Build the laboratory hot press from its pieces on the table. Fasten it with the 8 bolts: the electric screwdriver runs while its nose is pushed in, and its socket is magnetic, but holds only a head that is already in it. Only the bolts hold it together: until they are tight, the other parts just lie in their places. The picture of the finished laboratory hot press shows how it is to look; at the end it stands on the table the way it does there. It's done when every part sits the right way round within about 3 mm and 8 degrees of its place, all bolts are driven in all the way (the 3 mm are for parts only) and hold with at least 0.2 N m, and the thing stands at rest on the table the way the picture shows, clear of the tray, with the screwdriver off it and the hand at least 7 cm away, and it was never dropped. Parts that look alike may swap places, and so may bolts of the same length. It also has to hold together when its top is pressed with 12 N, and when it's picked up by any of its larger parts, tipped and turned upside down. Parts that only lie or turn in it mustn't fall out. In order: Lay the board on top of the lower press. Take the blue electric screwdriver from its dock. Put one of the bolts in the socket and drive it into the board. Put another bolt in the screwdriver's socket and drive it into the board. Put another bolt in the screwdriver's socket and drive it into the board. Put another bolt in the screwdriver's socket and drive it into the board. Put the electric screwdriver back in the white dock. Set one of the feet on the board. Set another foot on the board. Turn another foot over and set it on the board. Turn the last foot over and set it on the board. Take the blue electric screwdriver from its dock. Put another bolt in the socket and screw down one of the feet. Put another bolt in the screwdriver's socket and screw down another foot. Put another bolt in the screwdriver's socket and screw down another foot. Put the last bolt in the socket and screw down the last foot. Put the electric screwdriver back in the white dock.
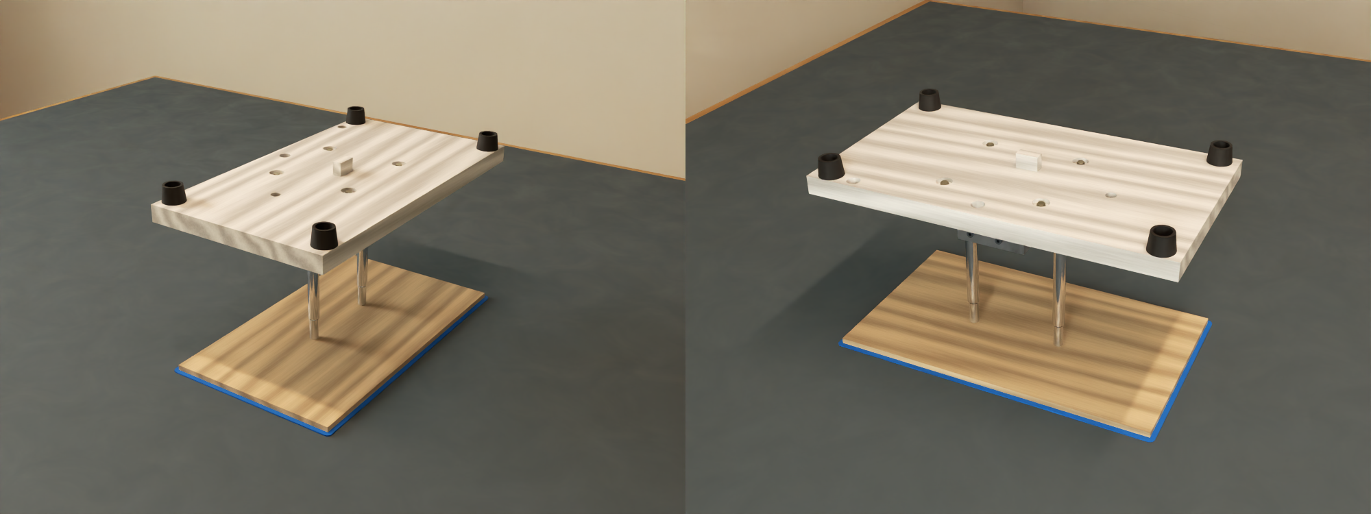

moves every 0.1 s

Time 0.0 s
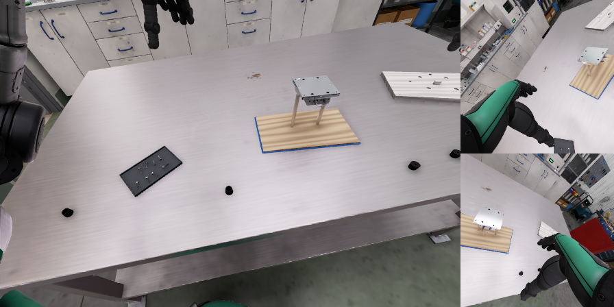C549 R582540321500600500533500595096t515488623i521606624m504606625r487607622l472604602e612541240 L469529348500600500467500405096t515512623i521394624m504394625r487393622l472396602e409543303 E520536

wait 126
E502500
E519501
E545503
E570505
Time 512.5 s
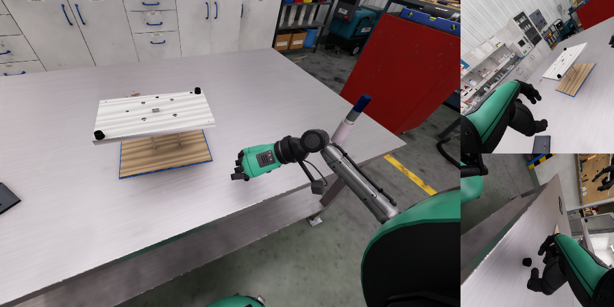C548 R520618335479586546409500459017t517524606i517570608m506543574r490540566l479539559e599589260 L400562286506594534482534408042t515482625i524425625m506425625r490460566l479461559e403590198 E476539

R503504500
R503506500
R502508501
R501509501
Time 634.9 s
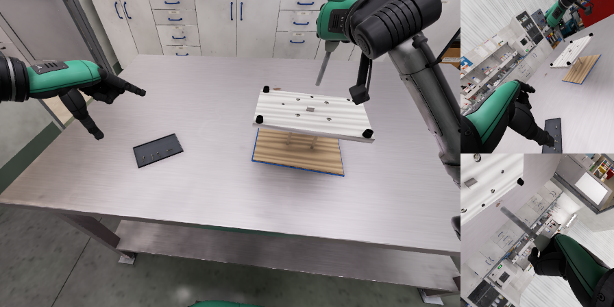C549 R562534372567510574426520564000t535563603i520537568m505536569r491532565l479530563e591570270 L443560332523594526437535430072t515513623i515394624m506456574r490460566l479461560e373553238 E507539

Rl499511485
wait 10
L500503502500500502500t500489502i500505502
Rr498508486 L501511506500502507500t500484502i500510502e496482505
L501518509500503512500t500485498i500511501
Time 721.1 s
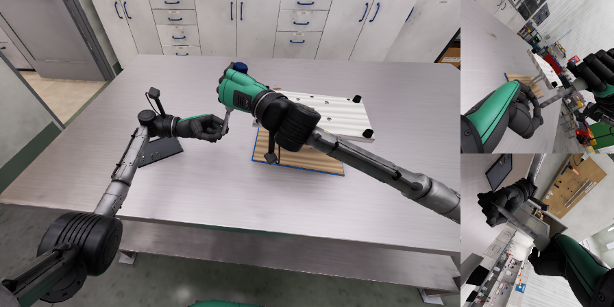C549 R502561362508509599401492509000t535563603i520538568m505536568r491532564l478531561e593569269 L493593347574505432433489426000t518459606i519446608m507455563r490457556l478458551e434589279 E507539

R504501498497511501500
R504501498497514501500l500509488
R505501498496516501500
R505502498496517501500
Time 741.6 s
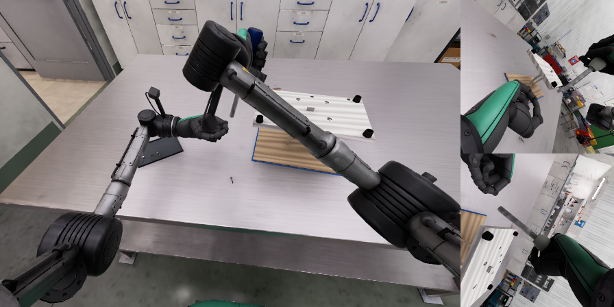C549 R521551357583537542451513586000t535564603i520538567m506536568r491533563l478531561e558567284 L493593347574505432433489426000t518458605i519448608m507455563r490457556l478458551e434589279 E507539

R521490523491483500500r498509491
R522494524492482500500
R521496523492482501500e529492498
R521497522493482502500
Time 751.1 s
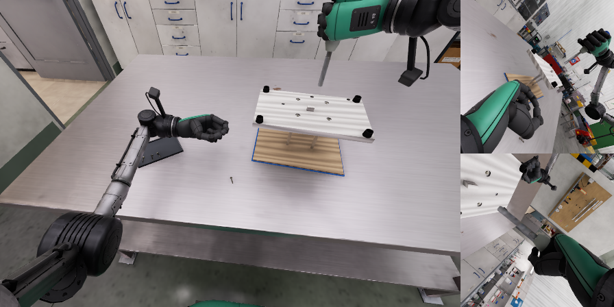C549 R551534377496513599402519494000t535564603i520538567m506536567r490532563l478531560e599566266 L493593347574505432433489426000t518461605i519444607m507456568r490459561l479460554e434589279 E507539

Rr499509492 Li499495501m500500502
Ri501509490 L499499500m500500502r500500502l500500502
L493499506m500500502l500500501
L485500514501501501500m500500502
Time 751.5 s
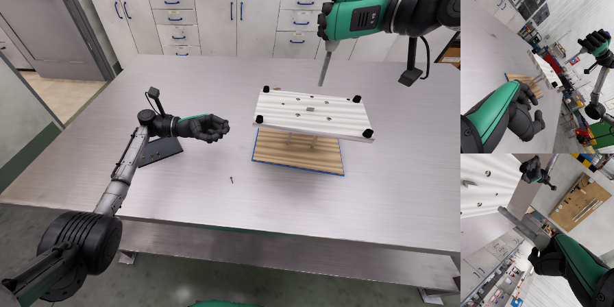C549 R551534377496513599402519494000t535564603i520538567m506536567r491533563l479531561e599566266 L492593348573505432433489427004t518467607i518439608m506456571r490460565l479461559e434588280 E507539

L485499514505503505500m500500502
L492499508510506509500m500500502
Rl499510487 L497501502512507511500m500500502
L498502499512508511500
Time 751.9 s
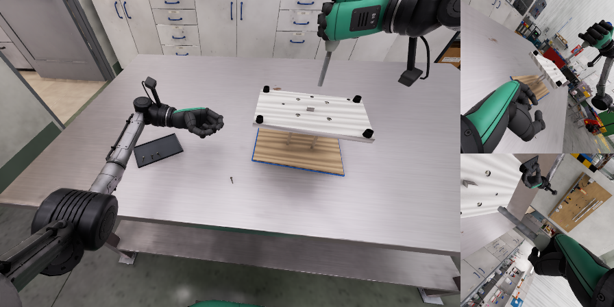C549 R551534377496513599402519494000t535564603i520538567m506536567r491533563l478531561e599566266 L488594352567520429429490430004t518467607i518439608m506457574r490460566l479461560e432581286 E507539

L500503497513508511500
L502504496514508510500
L503505493514508510500
L505506491514507510500
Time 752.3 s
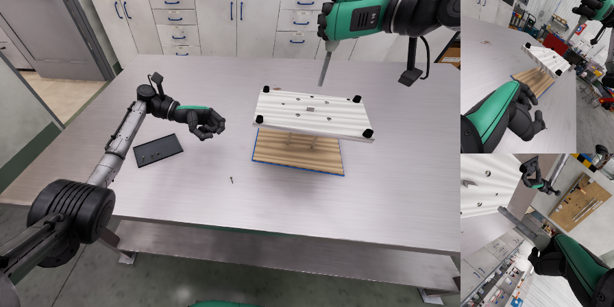C549 R551535377496513599402519494000t535564603i520538567m506536567r491533563l478531561e599566266 L488597350554544428422492437004t518467607i518439608m506457574r490460566l479461560e431579288 E507539

L507507489514507509500
Rr500509491 L508508488514508508500
L508508488514508508500
L507508488514508507500
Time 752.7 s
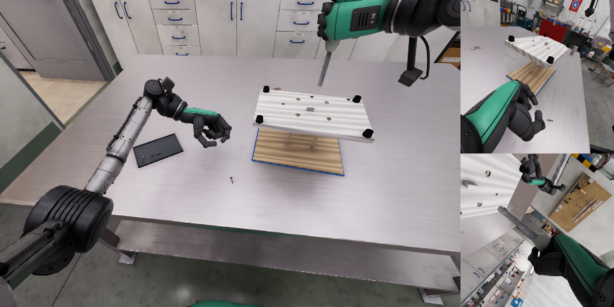C549 R551535377496513599402519494000t535564603i520538567m506536567r491533563l478531561e599566266 L490601346539564434417494445004t518467607i518439608m506457574r490460566l479461560e430582286 E507539

Rm499508492 L507508488514507507500
L507508487515507507500
Rr499509492 L509509485515508506500
L510510484515508505500
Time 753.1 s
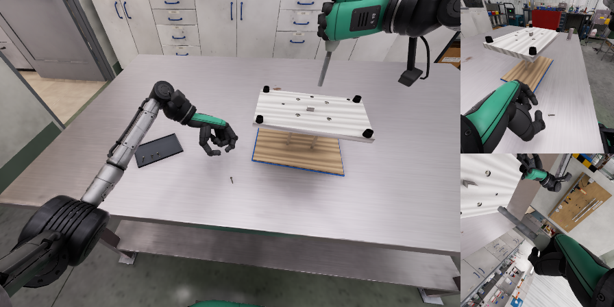C549 R551534377496513599402519494000t535564603i520538567m505536567r491533563l478531560e599566266 L493606341525581446412496453004t518467607i518439608m506457574r490460566l479461560e428585282 E507539

L509512484516508505500
Rm500508493 L508511485516507505500
Rr498509491 L507510487515507504500
L506509489515508504500
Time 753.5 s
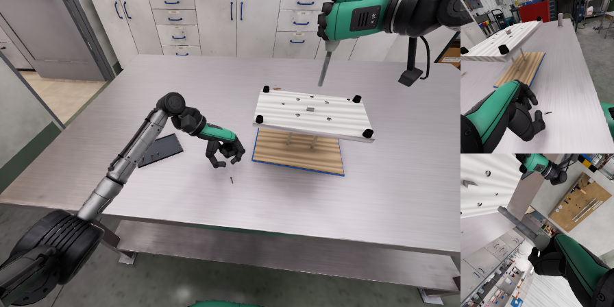C549 R551534377496513599402519494000t535564603i520538567m505536567r491533563l478531561e599566266 L496611336514592464407500463004t518467607i518439608m506457574r490460566l479461560e425588277 E507539

L504508491514507503500
L503505494512506502500
L501505497509504501500
L500506499506502501500
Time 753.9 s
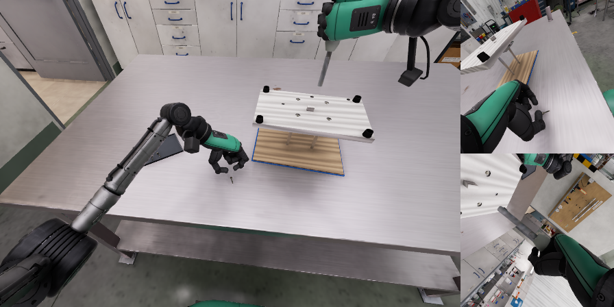C549 R551534377496513599402519494000t535564603i520538567m505536567r490532563l478531561e599566266 L497614334508598481404502471004t518467607i518439608m506457574r490460566l479461560e422590274 E507539

L500505499503501500500
hold
hold
Rr499509492
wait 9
Rr500509491l499510487
hold
hold
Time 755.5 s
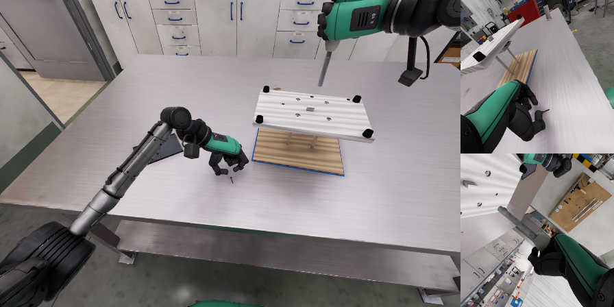C549 R551534377496513599402519494000t535564603i520538567m505536567r491533563l478531560e599566266 L497616334508598483404503472004t518467607i518439608m506457574r490460566l479461560e422591273 E507539

hold
hold
Ri500508489
Rr499509492
hold
hold
Rr498509491
hold
Ri501508489
hold
hold
hold
Rr499509492
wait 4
Rl500511487
Ri501509490
hold
L500501499
L500507497
L501512496
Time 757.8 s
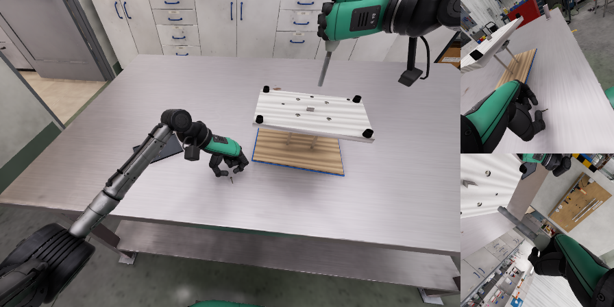C549 R551534377496513599402519494000t535564603i520538567m505536567r491532563l479531561e599566266 L497617333508598483404503472004t518467607i518439608m506457574r490460566l479461560e422591272 E507539

L501513496
Rl499510487 L501511497500501500500
Rr500509492 L500509498
L500506499
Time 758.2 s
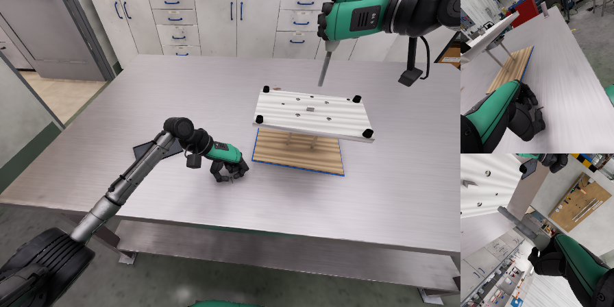C549 R551534377496513599402519494000t535564603i520538567m505536567r491533563l478531560e599566266 L498622332508598483404503473004t518467607i518439608m506457574r490460566l479461560e422592270 E507539

L500505499
L500504500
hold
Rr499509491
hold
Rm500508494
hold
Rr498509492
Rm500508493
L500500499
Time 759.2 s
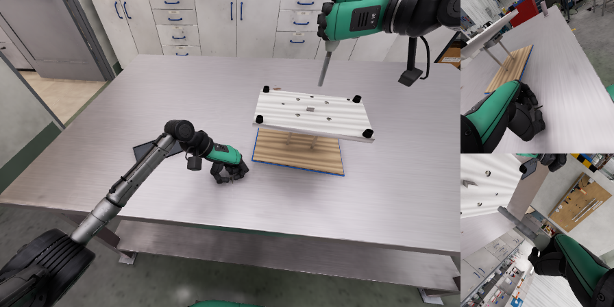C549 R551534377496513599402519494000t535564603i520538567m506536568r490533563l478531561e599566266 L498624332508598483404503473004t518467607i518439608m506457574r490460566l479461560e422592270 E507539

L500501499
hold
Rr499509491 L499502500
hold
Rl499511488
Lt499499500i500502499
L500501499i501503499m500500499
Lt500496499i501505498m500500497r500500497l500500498
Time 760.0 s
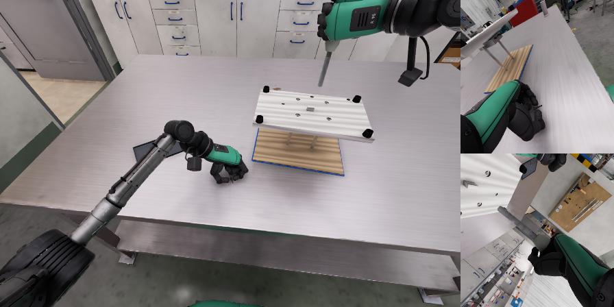C549 R551535377496513599402519494000t535564603i520538567m506536568r491533563l478531561e599566266 L498624332508598483404503473002t518466606i519441607m506457574r490460566l479461559e422592270 E507539

Lt500495498i501505498m500500497l501500497
L500501500t500497499i500502499m500500497r500500497
Lt500497499i500502499m500500497r500500497l501500497
L500500500i500502500m500500497r500500497
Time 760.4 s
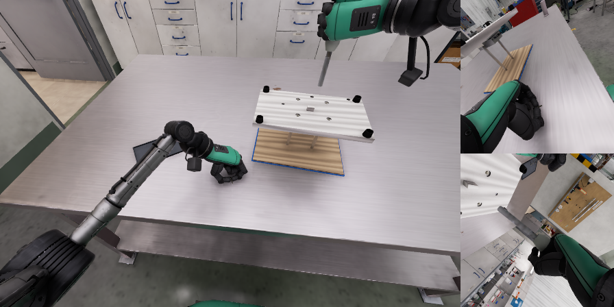C549 R551534377496513599402519494000t535564603i520538567m506536568r491533563l478531561e599566266 L498625332508598483404503473000t518461604i519445606m506457569r490460561l480461556e422592270 E507539

Rl499510487 L500501500t500498500m500500497r500500497l500500498
Lt500498500i500502500m500500497r500500497l500500498
L500501499t500499501i500501500m500500497r500499498l500499498
Lm500499498
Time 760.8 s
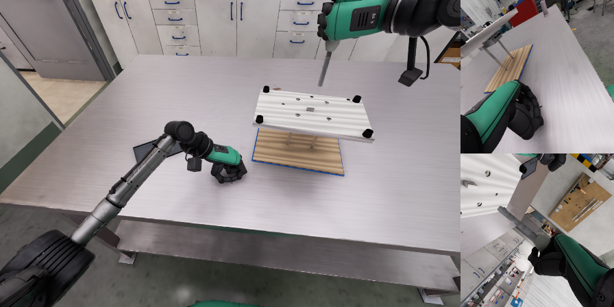C549 R551534377496513599402519494000t535564603i520538567m506536568r491532563l478531561e599566266 L498625332508598483404503473000t518460604i519446606m507456565r491459558l479460553e422593270 E507539

Lt500499500i500501500m500499500r499498500l500499500
hold
Li500502500
hold
Ri500508489 Lt500498500
Rm499508492
Lm500500501
L500502500
hold
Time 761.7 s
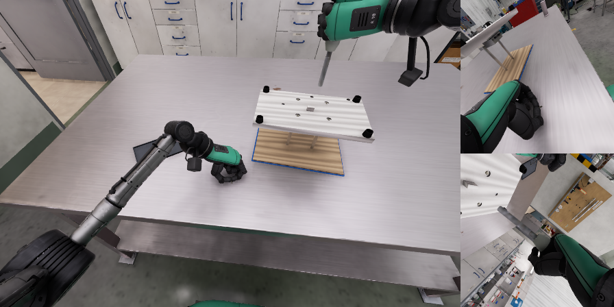C549 R551534377496513599402519494000t535564603i520538567m505536567r491532563l478531561e599566266 L498625332508598483404503473000t518460605i519447607m507456566r490458558l479460553e422592270 E507539

Rm500508493r500509492
R500499500 Le493496503
hold
hold
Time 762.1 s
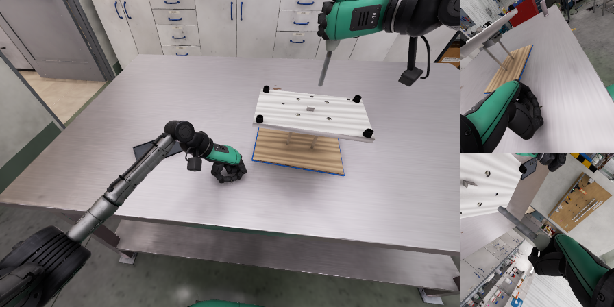C549 R551534377496513599402519494000t535564603i520538567m505536567r491533563l478531561e599566266 L498624332508598483404503473000t518460605i519447607m507456566r490458558l479460553e420591271 E507539

Ri501508490
hold
Rr499509491
hold
hold
hold
hold
Rr498509492
hold
hold
hold
hold
hold
hold
Rr499509491
Rl500511487
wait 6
Rl499510487
hold
hold
hold
Rr500509492
hold
L500499499
Rm500508493 L500495500
L500492500t501497499
Rr499509491 L500491500500502500500i501503499m500500499
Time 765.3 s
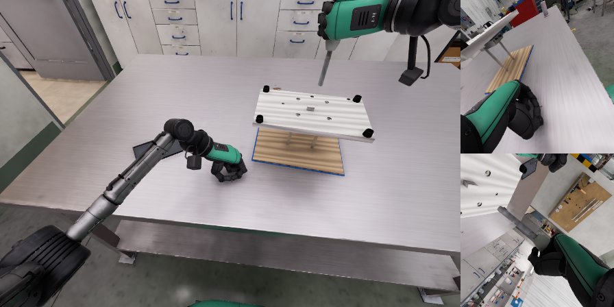C549 R551534377496513599402519494000t535564603i520538567m506536567r491533563l478531561e599566266 L498623332508598483404503473000t518460605i519447607m507456566r490458558l479460553e420591271 E507539

L501492499500508500500t501496498i501504498r500500499l500499499
L502494500500514500500m500500498r500500498
Ri501509490 L502495500500517500500m500500498r500499498l500499498
L503496500500519500500
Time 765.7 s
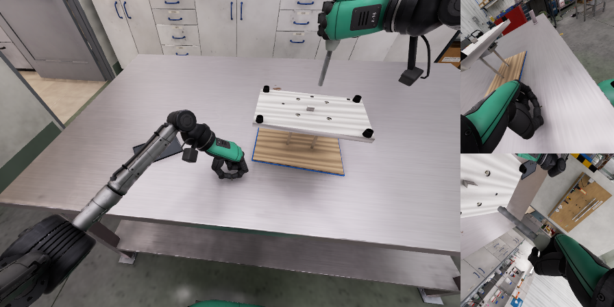C549 R551534377496513599402519494000t535564603i520538567m506536567r491533563l478531561e599566266 L498620332504598482401503490000t518460605i519447607m507456564r490458557l478459552e422588276 E507539

Rr498509492 L503497500500519500500m500499498
L503497499500519500500r500500499
L504497499500519500500
L505498499500519500500
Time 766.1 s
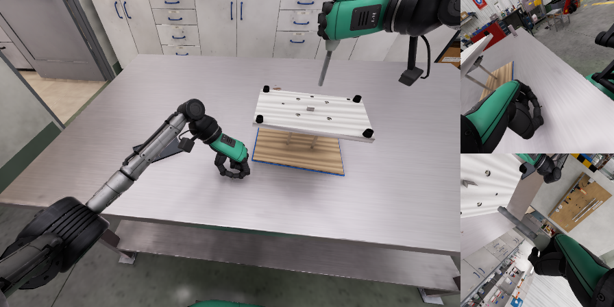C549 R551534377496513599402520494000t535564603i520538567m506536567r490533563l478531561e599566266 L499619332499598482402503519000t518460605i519447607m507455563r490457556l478458551e428585282 E507539

L504499499500519500500
L504499499500519500500
L505499499500519500500
Rr499509491 L505500498500520500500
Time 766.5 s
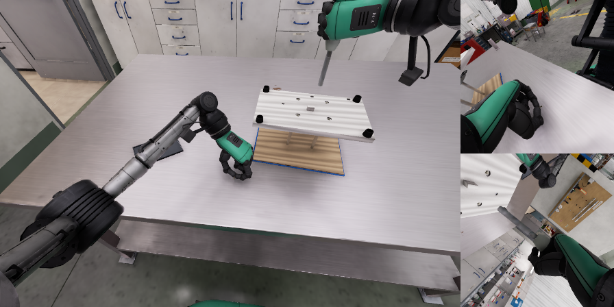C549 R551534377496513599402520494000t535564603i520538567m506536567r490533563l478531561e599566266 L501619331494598482411503546000t518460605i519447607m507455562r490457556l478458551e435580288 E507539

L504500499500520500500e515484514
L504501499500519501500e511480516
L503501499500518501500e511480515
L502502499500518500500e513482512
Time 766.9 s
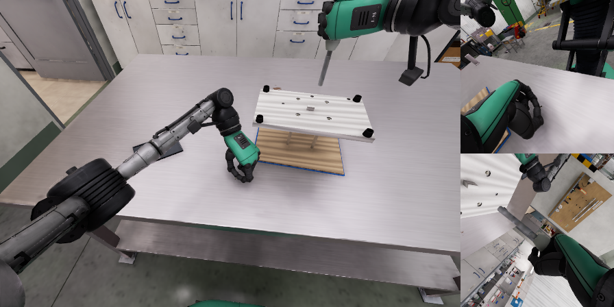C549 R551534377496513599402519494000t535564603i520538567m506536567r491532563l478531561e599566266 L503619331489598485428503569000t518460605i519447607m507455562r490457556l478458551e441573294 E507539

L501502500500516499500
L501502499500513500500e510486507
L501502499500509500500
L500502500500506500500e505491504
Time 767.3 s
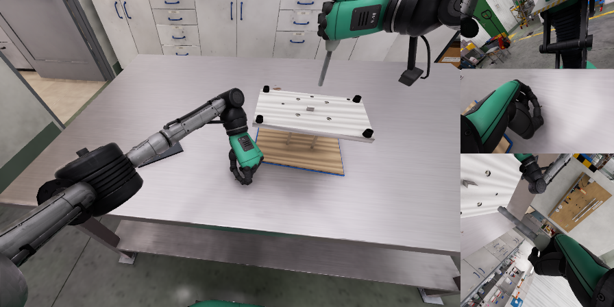C549 R551534377496513599402519494000t535564603i520538567m506536567r491532563l478531561e599566266 L503621331487598487443503582000t518460605i519447607m507455562r490457556l478458551e445567297 E507539

L500504499500504500500
L501505500
L501507500
L500506500
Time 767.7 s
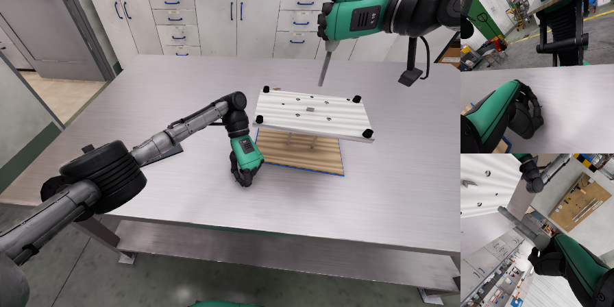C549 R551534377496513599402519494000t535564603i520538567m506536567r491532563l478531561e599566266 L503623331486598488446503584000t518460605i519447607m507455562r490457556l478458551e447566298 E507539

L499504499t500498499i500501499
Lt500501500i500499500
Rr500509492
L500499500t500502500i500498500
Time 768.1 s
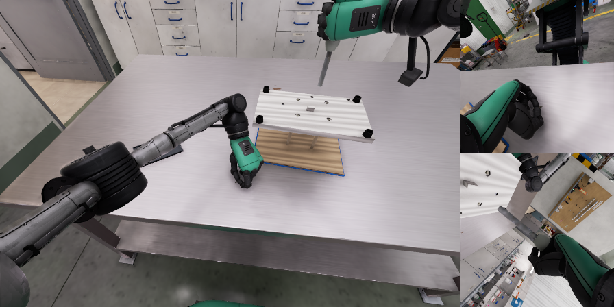C549 R551534377496513599402519494000t535564603i520538567m506536567r491533563l478531561e599566266 L503624331486598488446503584000t518460605i519446607m507455562r490457556l478458551e447567297 E507539

Li500497500m500501502r500501502l500501501
Lt500502501m500502506r500501504l500501504
Lt500505501i499495501m500502507r500501503l500501503
Rr499509491 Lm500501507r500501506l501501505
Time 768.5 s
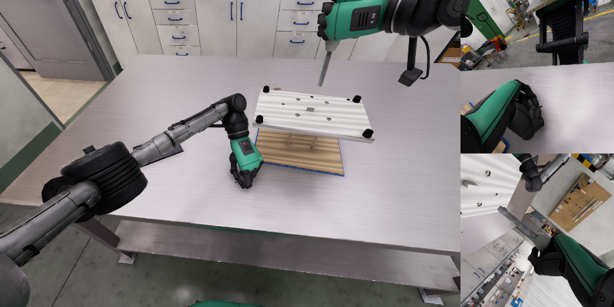C549 R551534377496513599402519494000t535564603i520538567m506536567r491533563l478531561e599566266 L503624331486598488445503584000t518463606i519442607m507457568r490458559l478459554e447567297 E507539

Lm500500505l500500503
Lr500501505l500500503
Lr500500502
Rr498509491 Lr500500501l501501502
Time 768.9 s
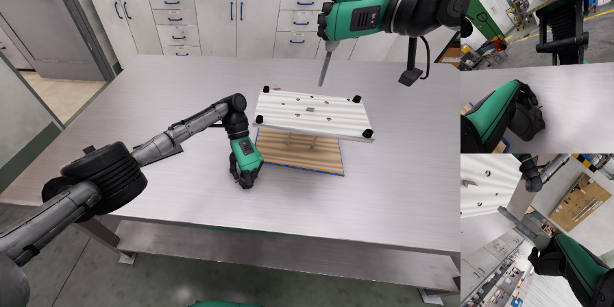C549 R551534377496513599402519494000t535564603i520538567m506536567r491532563l478531561e599566266 L503624331486598488445503584003t518466606i518440608m507457573r490459565l479461559e447567297 E507539

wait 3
Rm499508493
hold
Rr499509492
Lt499500501
hold
Rm500508493
Lt499501500
hold
L500497500500497500500
L500491500500494500500t500501500e488498502
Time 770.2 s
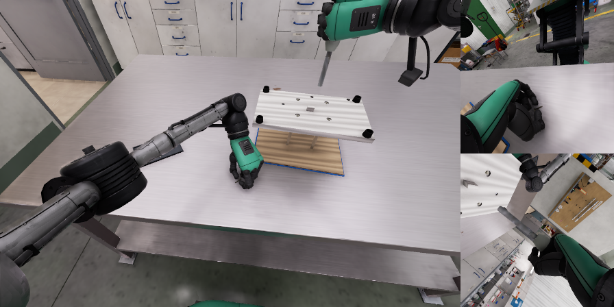C549 R551534377496513599402519494000t535564603i520538567m505536567r491533563l478531561e599566266 L503624331486598487444503583003t517467606i518440608m507457573r490460565l479461559e447567297 E507539

L499490500500489500500m500500501
L499494500500484500500t501500500r500500501
L499497499500482500500
L499497499500481500500
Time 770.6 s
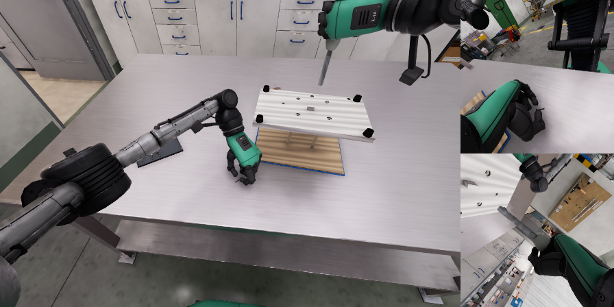C549 R551534377496513599402519494000t535564603i520538567m505536567r491533563l478531561e599566266 L503620331489598485428502570004t518467606i518440608m507457574r490460566l479461559e439568297 E507539

L499498500500481500500
L499498500500481499500
Ri500508489 L499498500500481499500
Rm500508493 L498497499500481500500
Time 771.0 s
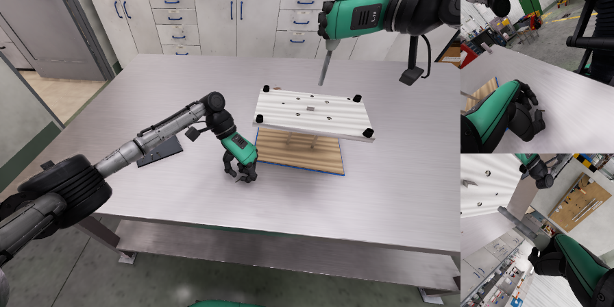C549 R551534377496513599402519494000t535564603i520538567m505536567r491533563l478531561e599566266 L503620331494598483412503547004t518467606i518440608m507457574r490460566l479461559e430571293 E507539

L498497499500481500500
L499498499500481500500
L499498499500481500500e480502491
Rr500509491 L499497500501482500500
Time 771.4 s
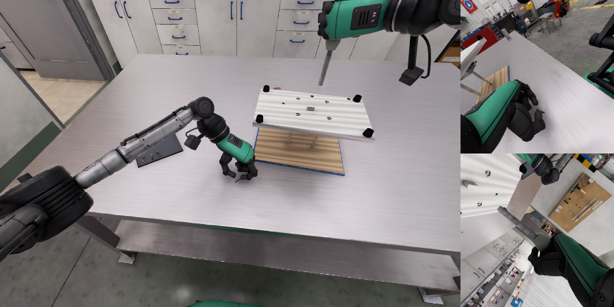C549 R551534377496513599402519494000t535564603i520538567m505536567r491533563l478531561e599566266 L503619331498598481403502524004t518467606i518440608m507457574r490460566l479461559e421573289 E507539

Ri501508489 L499497499500482499500
L499498499500481499500
L498498499500481500500
L498497499500481500500
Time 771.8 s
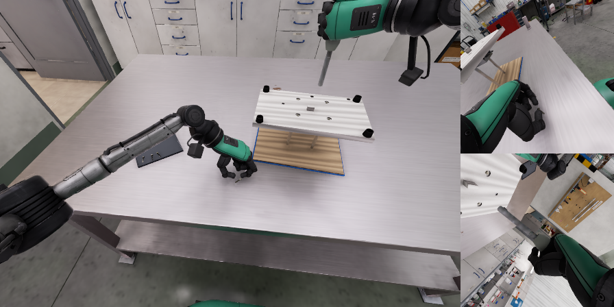C549 R551534377496513599402519494000t535564603i520538567m506536567r491533563l478531560e599566266 L502618331504598482400503493004t518467606i518440608m507457574r490460566l479461559e414575285 E507539

Rr499509491 L498497499500481500500
L499497499500481500500
L499498498500482500500
L498497498501482500500
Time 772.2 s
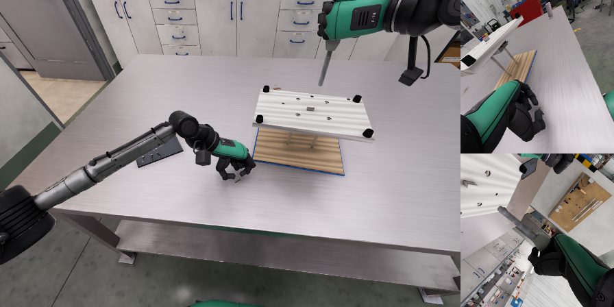C549 R551534377496513599402519494000t535564603i520538567m506536567r491532563l478531560e599566266 L502617331509598484406502465004t518467606i518440608m507457574r490460566l479461559e408575281 E507539

Rr498509492 L498497498500481500500
L498497499500481500500
L499498499500481500500
L499497499500481500500
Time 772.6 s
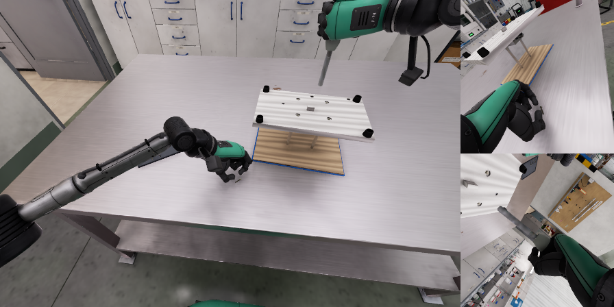C549 R551534377496513599402519494000t535564603i520538567m506536567r490532563l478531560e599566266 L501616331513598487419503441004t518467606i518440608m507457574r490460566l479461559e404576277 E507539

Ri501509490 L499497498500481500500
L498497498500481500500
L498498498500481501500
L499498499500481501500
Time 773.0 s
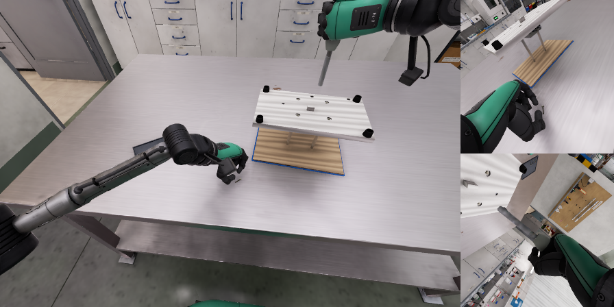C549 R551534377496513599402519494000t535564603i520538567m506536567r490533563l478531561e599566266 L501615330516598491439502421004t518467606i518440608m507457574r490460566l479461559e404578274 E507539

Rr499509491 L500498499500481500500
L499498499500481500500
L499499498500482500500e506506498
L499499498500482500500
